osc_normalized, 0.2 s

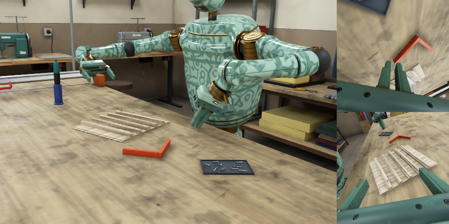R 534 -277 166, 0 92 -40, 100 0 0, 110. L 495 353 106, 24 -47 -85, 83 -35 43, 11. Base. Camera 1206 1175 439, -57 -78 -26, -81 58 2

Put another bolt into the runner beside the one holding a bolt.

[0.000, 0.000, 0.000, 0.000, 0.000, 0.000, -1.00, 0.005, 0.240, 0.001, -0.046, 0.150, 0.380, 0.81, 0.000, 0.000, 0.000]
